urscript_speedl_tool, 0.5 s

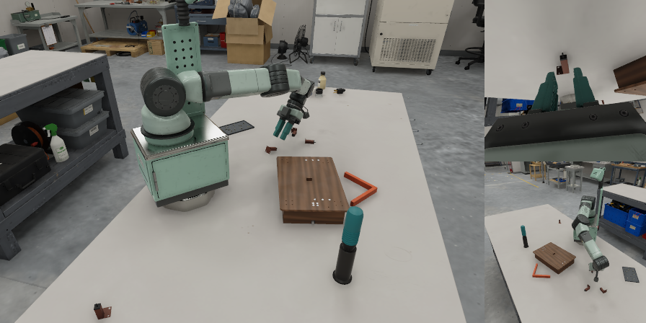R 146 633 1245, -46 79 -41, 67 0 -74, 28. Camera 697, -1 52 85, 100 2 0

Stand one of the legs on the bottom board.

speedl(in_tool([-0.001, 0.000, 0.039, 0.01, 0.00, 0.01]), a=5)
rq_move(178)
